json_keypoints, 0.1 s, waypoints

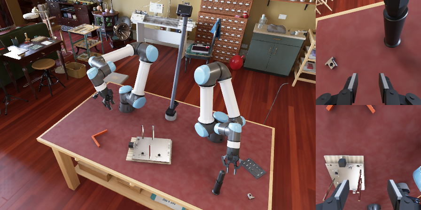R 395 -325 302, -12 32 -94, -94 -34 0, 62. L 427 584 111, 53 19 -82, -3 -97 -24, 35. Camera 1371 488 1252, -72 -33 -61, -42 91 2
{"right": {"points": [408.7, -363.6, 414.7, 433.3, -311.2, 301.8, 356.0, -339.2, 301.9]}, "left": {"points": [362.4, 560.9, 209.8, 425.6, 556.9, 104.2, 427.5, 610.3, 117.7]}}

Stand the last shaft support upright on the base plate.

{"right": {"points": [408.7, -363.6, 414.7, 433.3, -311.3, 301.8, 356.0, -339.3, 301.9]}, "left": {"points": [370.0, 606.5, 191.4, 445.5, 620.2, 95.1, 426.8, 671.5, 103.5]}}
